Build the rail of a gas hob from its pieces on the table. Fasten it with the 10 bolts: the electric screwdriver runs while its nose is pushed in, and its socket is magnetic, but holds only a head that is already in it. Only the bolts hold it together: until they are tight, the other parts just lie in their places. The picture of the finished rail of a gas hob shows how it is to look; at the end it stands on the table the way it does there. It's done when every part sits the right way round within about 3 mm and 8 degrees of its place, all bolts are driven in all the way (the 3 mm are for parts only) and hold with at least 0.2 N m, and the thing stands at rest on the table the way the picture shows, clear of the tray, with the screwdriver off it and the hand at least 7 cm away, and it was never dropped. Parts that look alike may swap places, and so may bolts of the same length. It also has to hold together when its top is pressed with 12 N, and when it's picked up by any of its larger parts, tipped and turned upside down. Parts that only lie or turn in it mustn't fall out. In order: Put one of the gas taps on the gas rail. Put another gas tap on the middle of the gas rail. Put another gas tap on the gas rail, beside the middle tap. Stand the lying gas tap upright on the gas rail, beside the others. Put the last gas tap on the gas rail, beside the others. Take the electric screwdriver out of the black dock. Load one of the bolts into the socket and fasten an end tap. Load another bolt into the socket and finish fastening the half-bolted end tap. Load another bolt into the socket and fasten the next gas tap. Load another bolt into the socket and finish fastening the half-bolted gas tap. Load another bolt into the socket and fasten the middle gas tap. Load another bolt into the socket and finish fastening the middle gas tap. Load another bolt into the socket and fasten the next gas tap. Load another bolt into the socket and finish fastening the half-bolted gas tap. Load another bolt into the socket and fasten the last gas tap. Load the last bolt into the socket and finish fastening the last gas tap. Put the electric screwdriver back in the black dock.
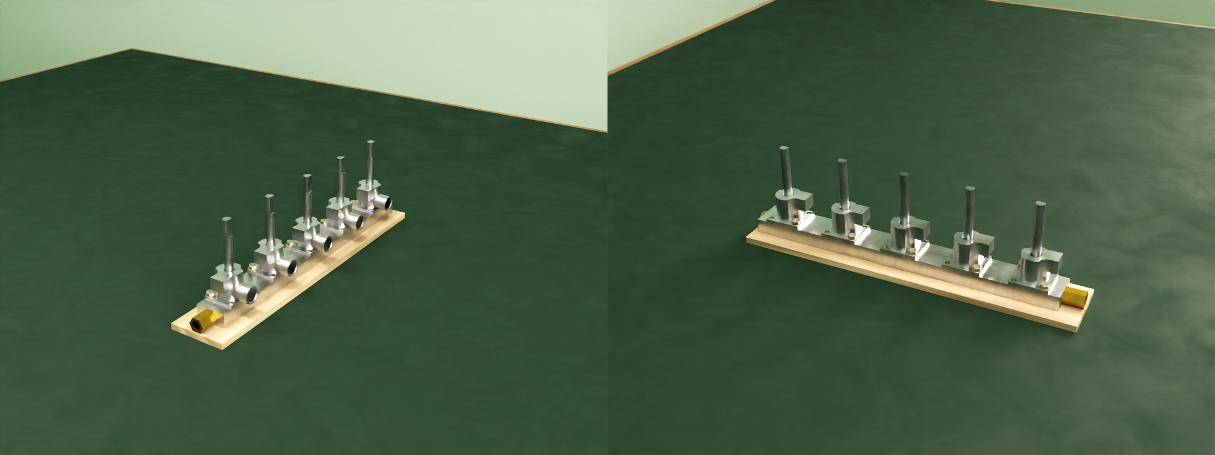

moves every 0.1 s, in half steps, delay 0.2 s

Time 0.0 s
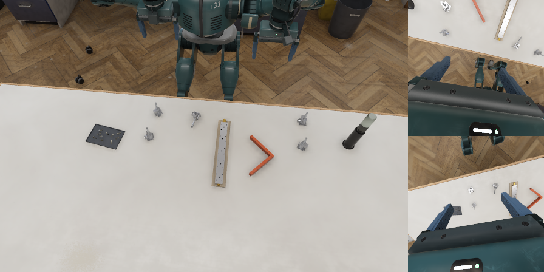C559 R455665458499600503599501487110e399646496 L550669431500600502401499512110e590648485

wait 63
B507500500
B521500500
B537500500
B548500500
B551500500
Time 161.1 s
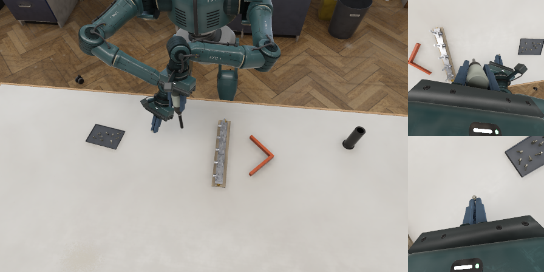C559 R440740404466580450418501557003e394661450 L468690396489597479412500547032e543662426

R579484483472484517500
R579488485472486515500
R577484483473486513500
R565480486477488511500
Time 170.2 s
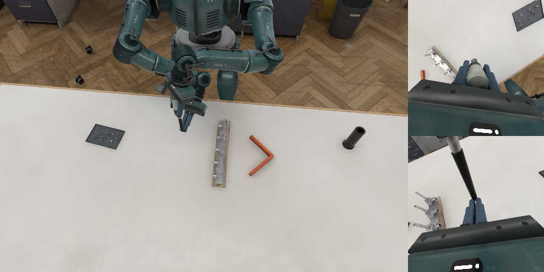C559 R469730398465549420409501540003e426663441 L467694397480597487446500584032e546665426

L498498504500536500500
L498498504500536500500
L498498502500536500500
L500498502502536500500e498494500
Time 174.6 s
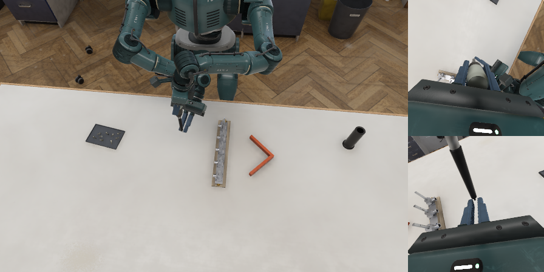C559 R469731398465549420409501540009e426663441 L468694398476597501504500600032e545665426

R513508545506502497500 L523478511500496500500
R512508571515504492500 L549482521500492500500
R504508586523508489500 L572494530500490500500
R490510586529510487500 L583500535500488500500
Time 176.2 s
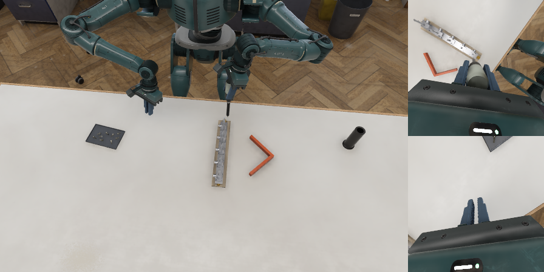C559 R427741428485596479420501560009e374663466 L514702419477597495478500598032e594672445

R411514510526510479500 L500532500
R414514506526510479500 L500516500
R421512497526510479500
R443508474526508477500
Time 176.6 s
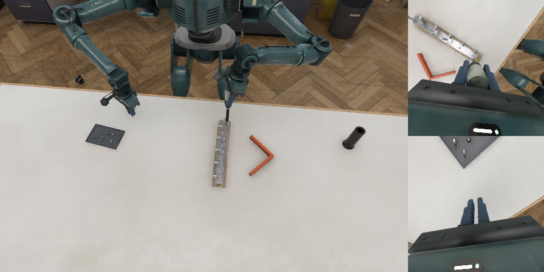C559 R407744430500600499425501566009e363663481 L514711419477597495478500597032e595677447

R464506450524508477500
R484502431522508477500
R498502426520508480500 L500500500
R502514449513506486500
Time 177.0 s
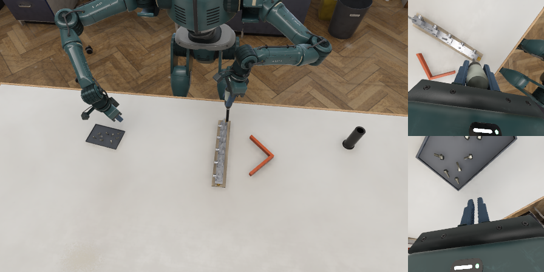C559 R395746420520596519430501572009e366667476 L514711419477597495478500597032e595677447

R501524478506504495500
R499518494
hold
hold
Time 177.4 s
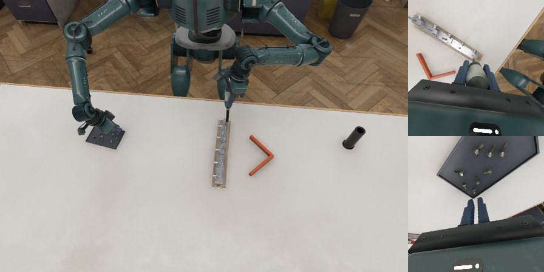C559 R396750413527593524433500574009e373671468 L514711419477597495478500597032e595677447

R498500500
hold
hold
hold
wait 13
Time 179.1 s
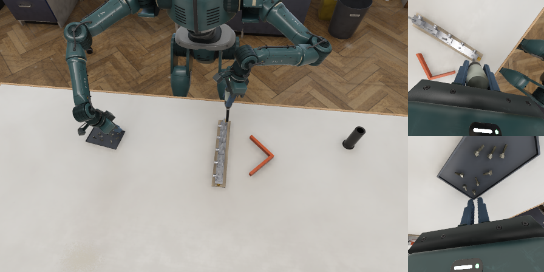C559 R396750413527593524433500574009e373671468 L514711419477597495478500597032e595677447

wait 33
R500508500500502500500 L500502500
R502522500500504500500 L500506500
R502526502500506500500 L500510500
R502520502 L500510500
R500512500 L500510500
R500506500500500500491 L498508500
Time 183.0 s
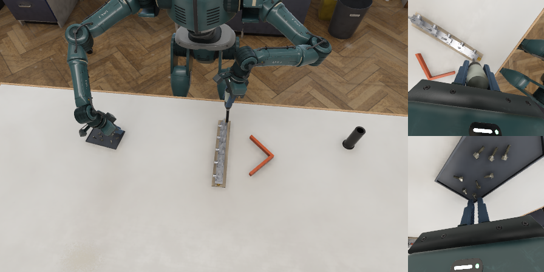C559 R396753413527593523435500576009e374673468 L514713419477597495478500597032e595678447

L498508498
L500506498
hold
L502500500
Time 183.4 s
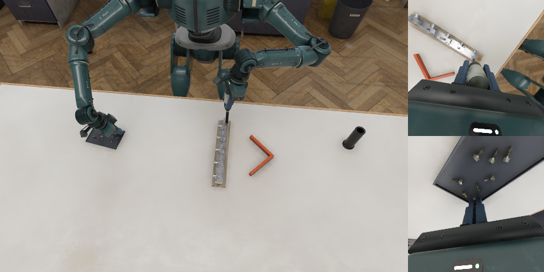C559 R396755413527593523435500576003e374674468 L513715419477597495478500597032e595679448

L502500502
L502498504
L500498504
L496498500
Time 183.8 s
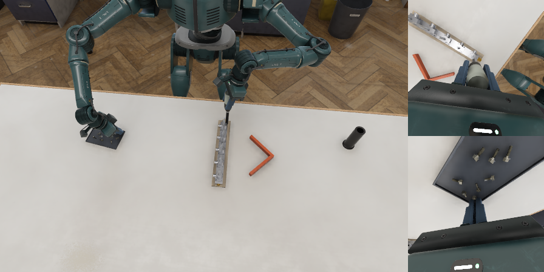C559 R396755413527593523435500576003e374674468 L514716419476597495478500597032e595679448

hold
L498498498
L500500498
L502502500
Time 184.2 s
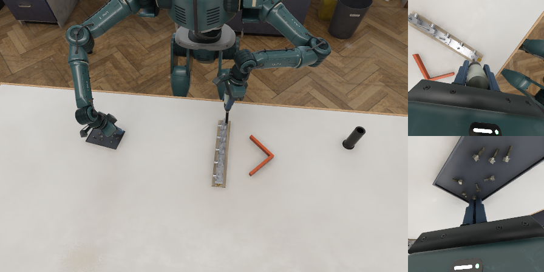C559 R396755413527593523435500576003e374674468 L513715419477597495478500597032e595679448

hold
hold
L500500500
hold
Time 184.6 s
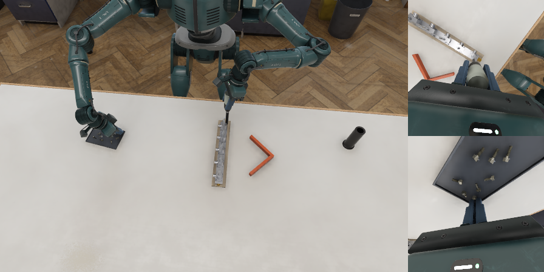C559 R396755413527593523435500576003e374674468 L513716419477597495478500597032e595679448

hold
hold
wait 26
R502492500500498500500 L500502500
R504472498498496500500 L500510500
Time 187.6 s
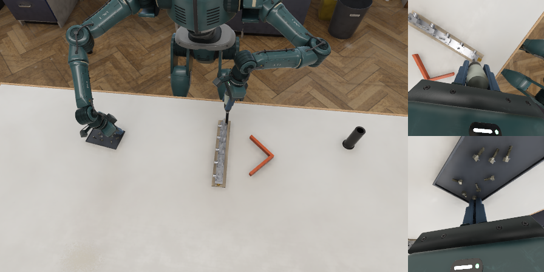C559 R396755413527593523435500576003e374674468 L513716419477597495478500597032e595679448

R515464494494492505500 L500514500
R537472490491482509500 L500510500
R551486484487474514500 L500512500
R556488481483470514500
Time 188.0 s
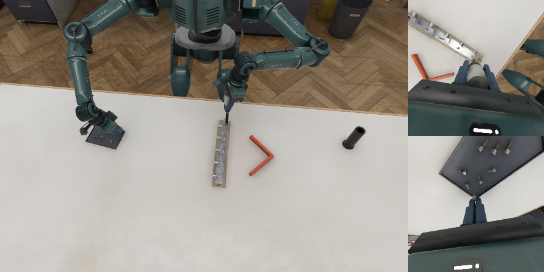C559 R399749412524595521431501573003e373671468 L513717419477597495478500597032e595680448

R556488483483470512500
R558490481481470512500
R556490481481472512500 L500510500
R556488481481472510500
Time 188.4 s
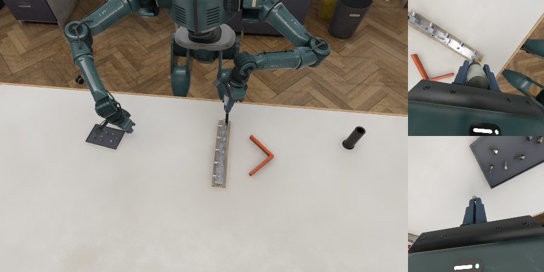C559 R413746408509599512415501553003e377667463 L513718419477597495478500597032e595680448

R558490481481472508500
R560490481481470506500 L502510500
R558490479481470506500e524486479
R560488479478472505500
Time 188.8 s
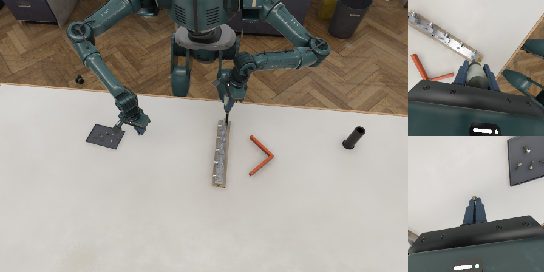C559 R424744404501600500407501535003e380665460 L513718419477597495478500597032e595680448

R562488479478472503500 L500510500
R560488481478470503500
R560488481478470503500
R562488481478472501500
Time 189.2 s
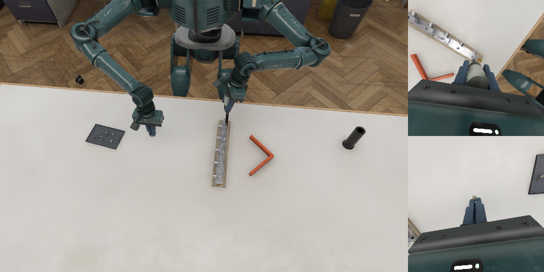C559 R439741400500598481401502510003e387663455 L513718419477597495478500597032e595680448

R562488479480472498500 L500510500
R564488481480470498500
R566488480477470497500e524496485
R562488481477472497500
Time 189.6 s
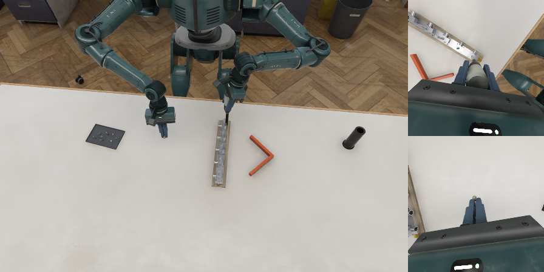C559 R451739396505595468400502491003e390663452 L513718419477597495478500597032e595680448

R564486481479470494500 L500510500
R564486483481470492500
R564486483479472492500 L500510500
R567486484479472490500
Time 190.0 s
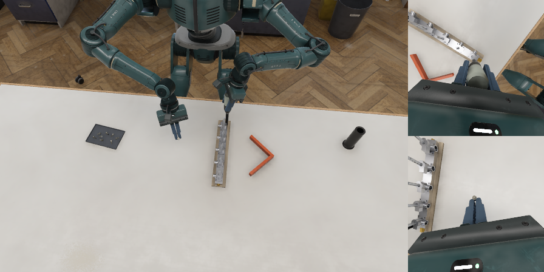C559 R466736392517588456405502468003e395663449 L513719419477597495478500597032e595680448

R567484484481470490500
R567484484483470488500e519504492 L500510500
R567486484483470488500
R565488485483470488500
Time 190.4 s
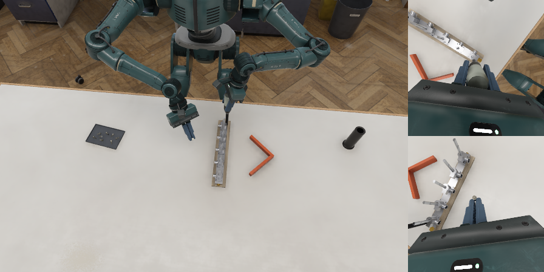C559 R480732389533579449415502448003e399665448 L513719419477597495478500597032e595680448

R567486486482472486500 L500510500
R567484488484472484500
R565486488486470483500e527500489
R563486487486472483500
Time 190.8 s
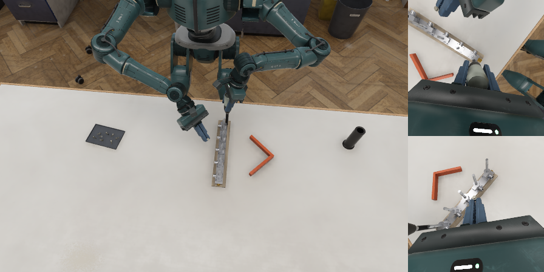C559 R497729385555566449431502428003e405668446 L513719419477597495477500597032e595680449

R553492490488476487500
R534504494493484491500
R516514496497492494500
R506518497 L500510500
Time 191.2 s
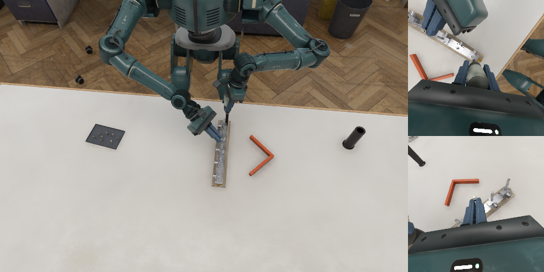C559 R507727383569557455444502417003e411667444 L513719419477597495478500597032e595681448

R502514500
R500510500
R498508498 L500506500
R498508498 L500500500
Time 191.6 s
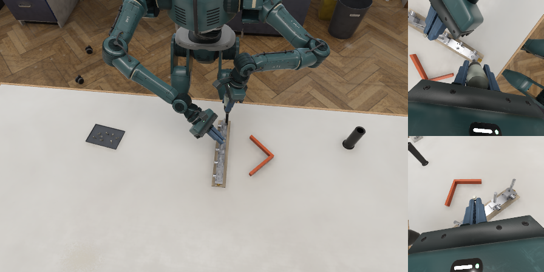C559 R509730383571555456446503416003e413669443 L513719419477597495478500597032e595681448

R500508500 L502496500
hold
hold
L500502500
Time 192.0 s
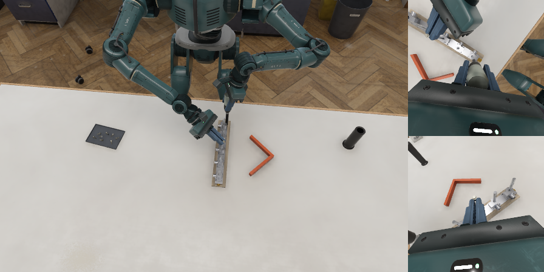C559 R509731383571555456446503416003e413670443 L513718419476597495478500597032e595681448

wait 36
L500500500
L500494500
L500486500
L500472500
L500460500
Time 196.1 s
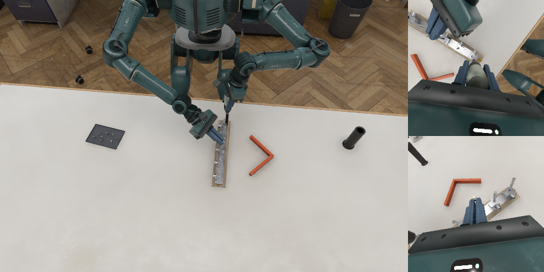C559 R509731383571555456446503416003e413670443 L513718419477597494478500597032e595681448

L500458498
R500500500 L500454498
R496488502 L500440498e495470489
R485478508 L495428494
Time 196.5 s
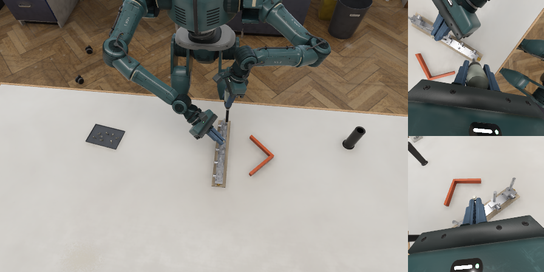C559 R509731383571555456446503416003e413670443 L513711419477597495478500597032e594678447

R462482516 L482428480
R444492525500500498500 L465440462
R441498527e436502525 L454458447
R447500526500500498500 L449474439
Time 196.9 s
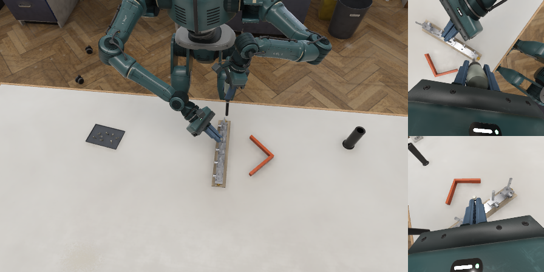C559 R505728385570555456445502416003e408668445 L512697417477597495478500597032e591671442

R460500521 L446478436
R473500513 L446480436
L451482439
R498500502 L458486448
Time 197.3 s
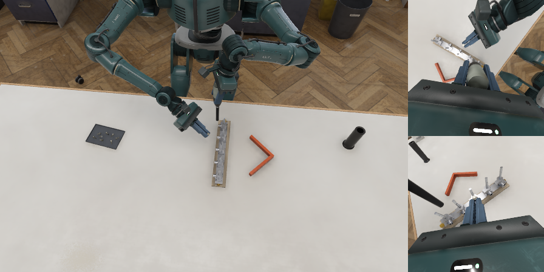C559 R492728390571554455445503416003e395669450 L499689402477597495478499598032e573666432

L472498465
R500500500 L484506480
hold
L500502498
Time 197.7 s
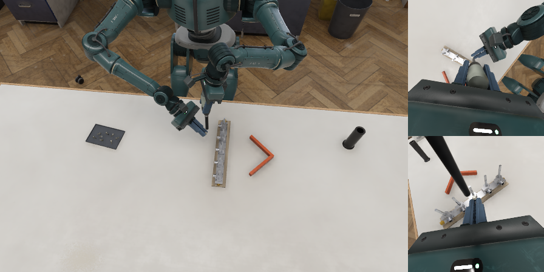C559 R492728391571554455445503416003e394669451 L492687393477597495478500598032e565664429

hold
hold
hold
hold
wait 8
